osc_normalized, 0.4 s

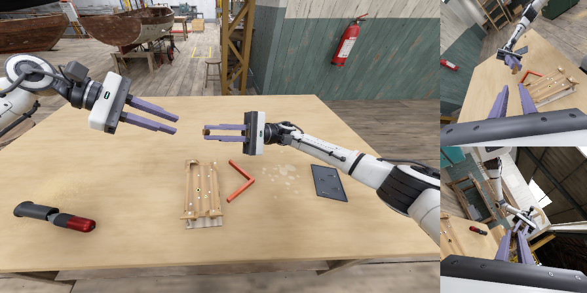R 496 16 997, -23 95 23, 60 -5 80, 16. L 513 117 1015, 19 -81 -56, -91 7 -41, 28. Base. Camera 153 -3 1264, 73 -2 -68, -3 -100 0

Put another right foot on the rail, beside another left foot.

[0.096, 0.147, 0.123, 0.225, 0.227, 0.060, 0.84, 0.018, 0.000, 0.094, -0.103, -0.346, -0.186, 0.56, 0.000, 0.000, 0.000]
